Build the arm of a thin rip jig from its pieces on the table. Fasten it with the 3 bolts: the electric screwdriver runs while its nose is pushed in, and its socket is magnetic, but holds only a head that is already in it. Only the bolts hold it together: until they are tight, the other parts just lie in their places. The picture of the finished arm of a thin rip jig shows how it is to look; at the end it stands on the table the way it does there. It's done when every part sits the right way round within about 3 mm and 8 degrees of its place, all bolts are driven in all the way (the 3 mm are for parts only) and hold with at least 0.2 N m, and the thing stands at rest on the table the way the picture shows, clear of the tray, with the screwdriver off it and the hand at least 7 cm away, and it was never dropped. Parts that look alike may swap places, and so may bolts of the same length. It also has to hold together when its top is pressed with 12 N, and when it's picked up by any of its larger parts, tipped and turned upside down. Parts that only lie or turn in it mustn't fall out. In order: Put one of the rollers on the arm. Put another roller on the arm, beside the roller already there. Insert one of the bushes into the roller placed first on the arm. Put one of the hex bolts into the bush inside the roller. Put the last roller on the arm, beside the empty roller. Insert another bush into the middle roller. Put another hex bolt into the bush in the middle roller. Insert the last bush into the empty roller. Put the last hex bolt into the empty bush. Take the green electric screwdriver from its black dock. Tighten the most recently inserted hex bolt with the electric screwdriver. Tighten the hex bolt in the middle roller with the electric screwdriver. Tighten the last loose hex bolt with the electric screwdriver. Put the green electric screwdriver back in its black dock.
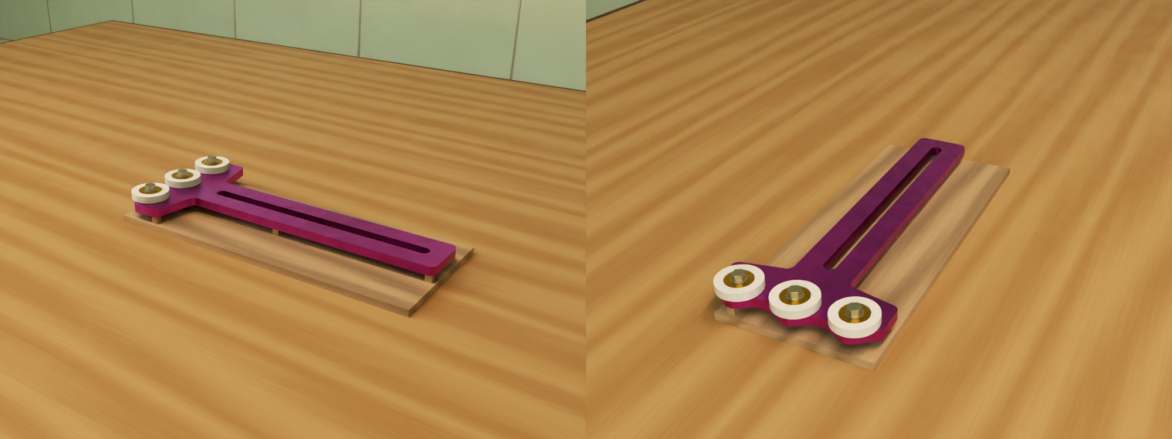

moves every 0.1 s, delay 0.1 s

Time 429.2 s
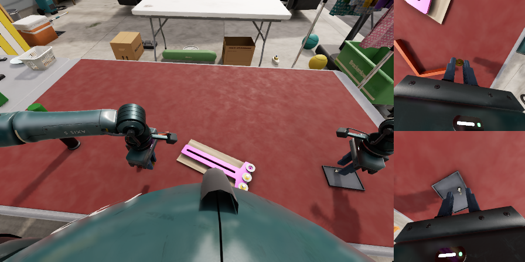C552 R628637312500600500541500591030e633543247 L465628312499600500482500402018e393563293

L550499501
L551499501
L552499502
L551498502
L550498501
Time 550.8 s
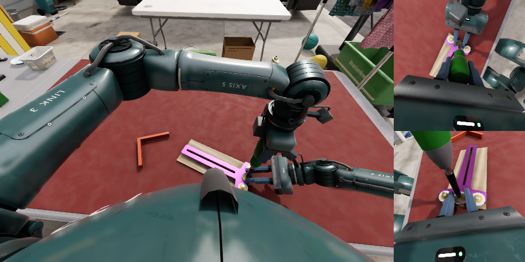C552 R542636305413546516518500598025e628562254 L543599304500600501482501402037e468542313

L500506500
L500506501
hold
L501505501
hold
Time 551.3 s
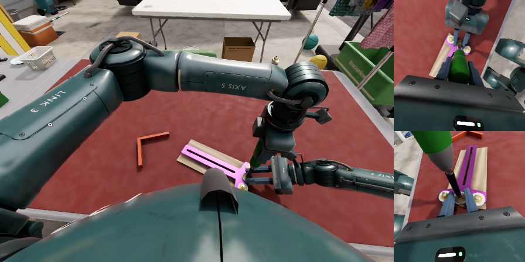C552 R542636305413546516518500598025e628562254 L543599305500600500482500402037e468543313

hold
hold
hold
L500505500
hold
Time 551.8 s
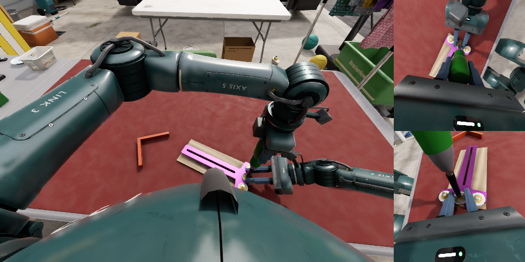C552 R542636305413546516518500598025e628562254 L543599305500600500482500402037e468543313

hold
hold
hold
hold
hold
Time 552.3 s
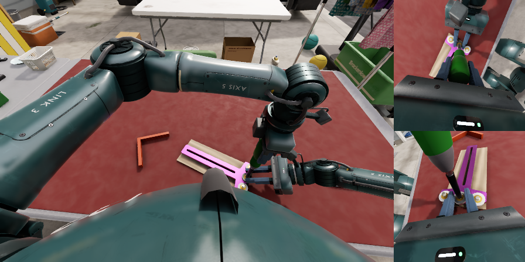C552 R542636305413546516518500598025e628562254 L543600304500600500482500402037e468543313

L501505500
hold
hold
L500505500
hold
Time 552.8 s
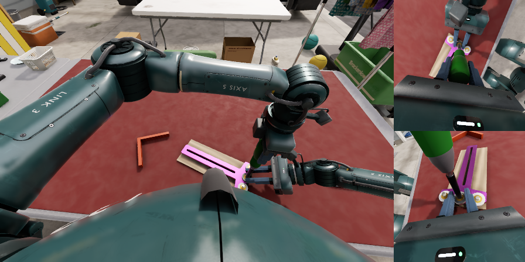C552 R542636305413546516518500598025e628562254 L543600304500600501482500402037e469543313

hold
hold
hold
hold
L501505500
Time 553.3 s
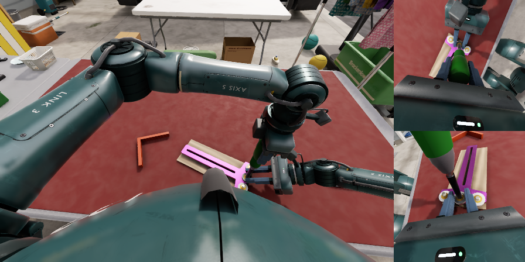C552 R542636305413546516518500598025e628562254 L543600304500600501482501402037e468543313

hold
hold
hold
hold
L500505500
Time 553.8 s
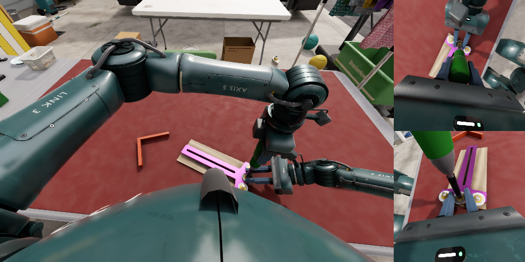C552 R542636305413546516518500598025e628562254 L543600304499600501483500401037e469543313

hold
hold
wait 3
L501505500
hold
hold
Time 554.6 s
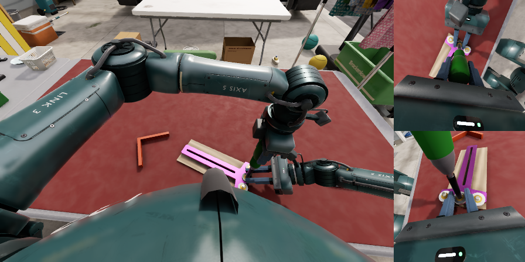C552 R542636305413546516518500598025e628562254 L543601305499600501482500402037e469543313

L500505501
hold
hold
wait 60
L500504500
L500497500
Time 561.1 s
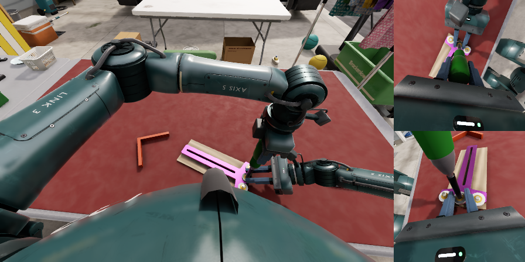C552 R542636305413546516518500598025e628562254 L543601305500600500482500402037e469543313

L500487500
L498476499
R501504499 L496465496
R500496499 L491472488
R500487497 L487486481
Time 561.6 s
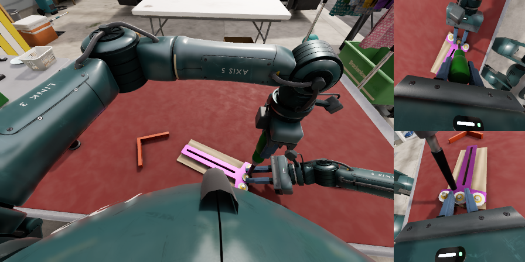C552 R542636305413546516518501598025e628562253 L542589303500600500482501402037e467538313

R499484487 L488495482
R499490476 L491499487
R499496476 L495500493
R499500482e503495493
R499501490 L500500500
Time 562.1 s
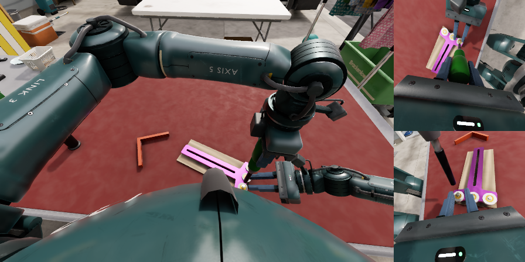C552 R542631296413547516518501598025e631557247 L537587296500600500482500402037e464536314

R500501497
hold
hold
hold
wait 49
R498501501
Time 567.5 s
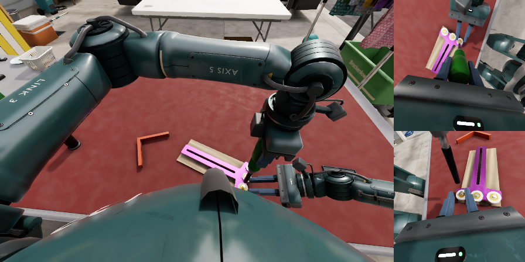C552 R542631295413547516518501598025e631557247 L537588296500600500482500402037e464536314

R492504502
R488508503
R490511503
R494511502
R498508500
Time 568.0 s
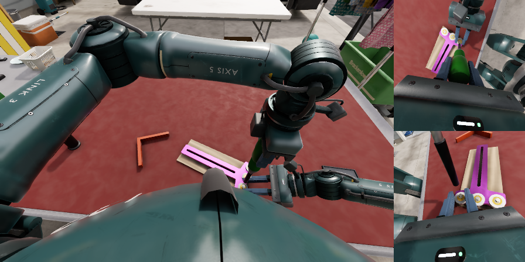C552 R538635296413547516518501598025e629560250 L537588296500600500482500402037e464536314

R500505500
R500504500
R500505500 L500499500
hold
hold
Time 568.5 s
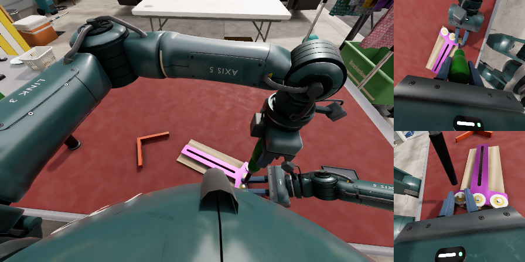C552 R537636296413546516518500598025e629562251 L537588296500600500482500402037e464536314

hold
hold
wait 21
L500501500
L502508500
L503515501
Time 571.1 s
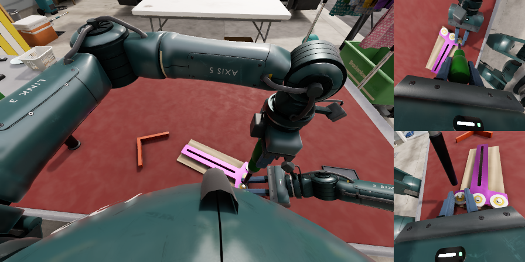C552 R537636296413546516518500598025e629562251 L537588296500600500482500402037e464536314

L503516501
L501513500
L501508500
L501504500
L500502500
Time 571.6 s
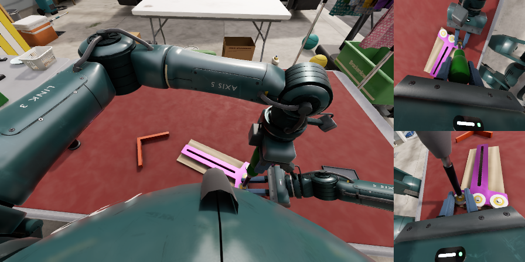C552 R537636296413546516518500598025e629562251 L538595296500600500482500402037e465540314

hold
hold
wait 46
L500501501
L500502501
L500503501
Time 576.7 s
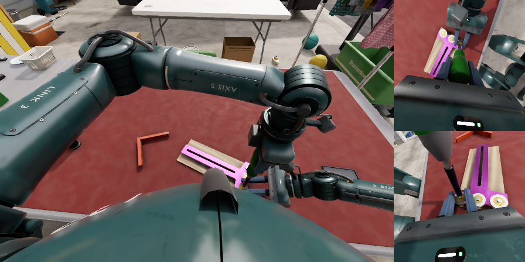C552 R537636296413546516518500598025e629562251 L538596296500600500482500402037e465541314

L500503500
L500503499
L500505499
L501506499
L501505498
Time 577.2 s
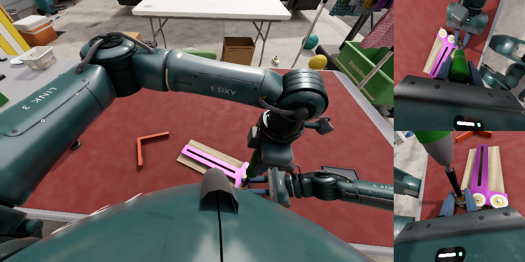C552 R537636296413546516518500598025e629562251 L538597296500600500482501402037e465541314

hold
L501503499
L501502500
L501502501
hold
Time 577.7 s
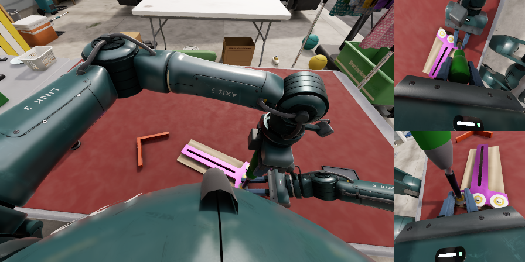C552 R537636296413546516518500598025e629562251 L538598295500600501482500402037e465542314

L500502501
L499502500
hold
L500502499
L501502500
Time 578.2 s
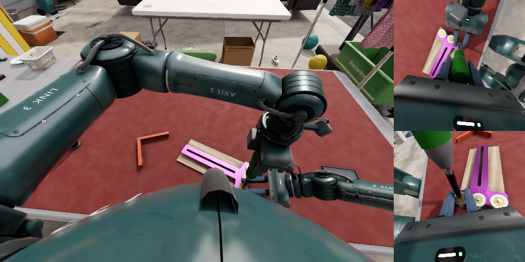C552 R537636296413546516518500598025e629562251 L538598295500600500482500402037e465542314

hold
hold
hold
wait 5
L501503500
L501504500
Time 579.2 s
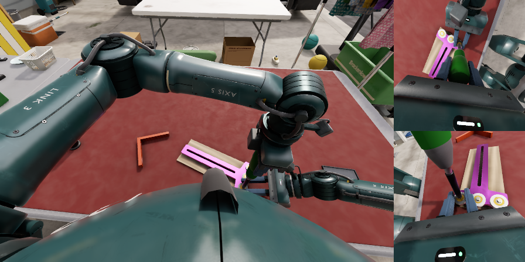C552 R537636296413546516518500598025e629562251 L538598295500600500482500402037e465542314

L500505500
L500505500
L500506500
hold
hold
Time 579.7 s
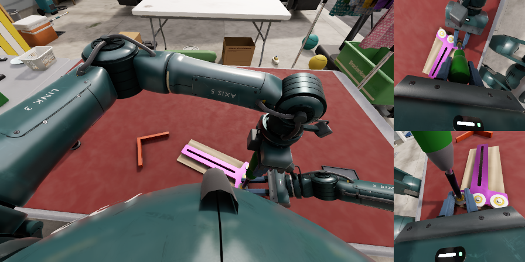C552 R537636296413546516518500598025e629562251 L538599295500600500482500402037e465542314

L501506500
hold
hold
hold
hold
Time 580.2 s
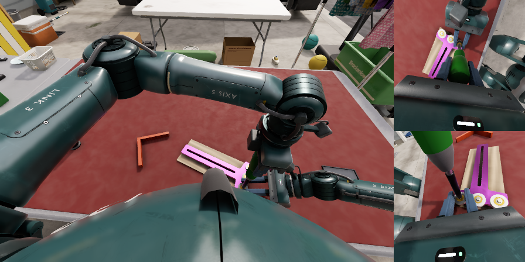C552 R537636296413546516518500598025e629562251 L538599295500600500482500402037e465542314

hold
hold
L500505500
hold
L500505500
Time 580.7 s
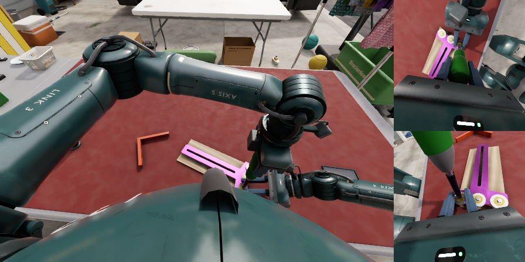C552 R537636296413546516518500598025e629562251 L538599295500600500482500402037e465542314

hold
L500505501
hold
L501505500
L501505500
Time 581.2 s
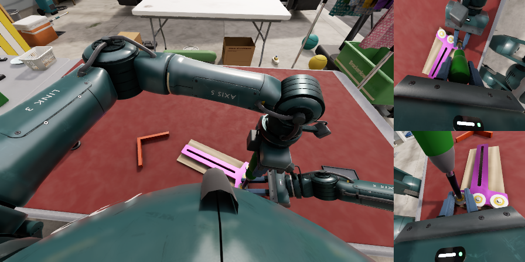C552 R537636296413546516518500598025e629562251 L538600296500600500482500402037e465542314

hold
hold
hold
hold
hold
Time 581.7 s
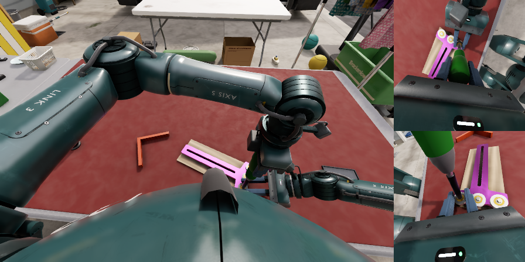C552 R537636296413546516518500598025e629562251 L538600296500600500482500402037e465542314

hold
hold
L500505500
hold
hold
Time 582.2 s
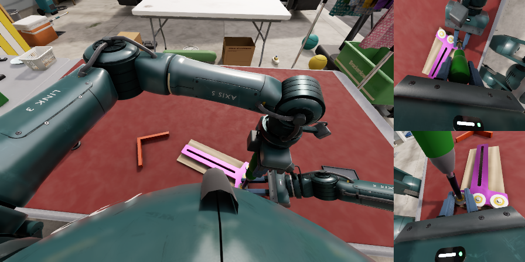C552 R537636296413546516518500598025e629562251 L538600296500600500482500402037e465543314

hold
hold
hold
hold
hold
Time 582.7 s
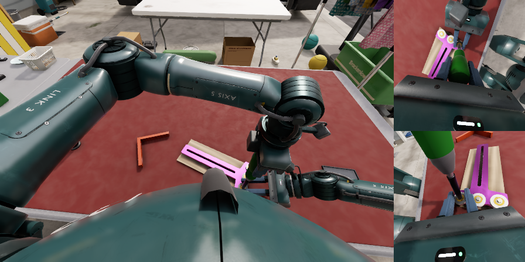C552 R537636296413546516518500598025e629562251 L538600296500600500482500402037e465543314

L500505500
hold
L500505500
hold
hold
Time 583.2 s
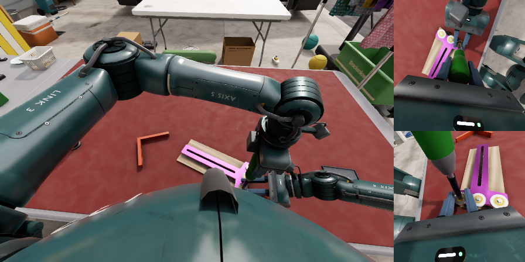C552 R537636296413546516518500598025e629562251 L538600296500600500483500402037e465543314

hold
hold
hold
hold
hold
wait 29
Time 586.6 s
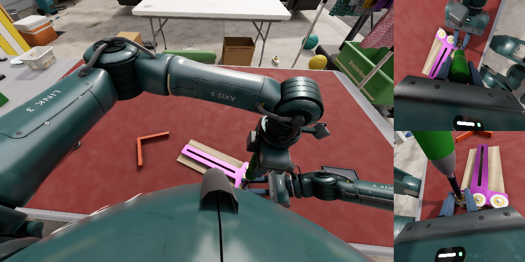C552 R537636296413546516518500598025e629562251 L538600296500600500482500402037e465543314

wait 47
L501500500
L501491500
L498480500
L493466501
L481464505
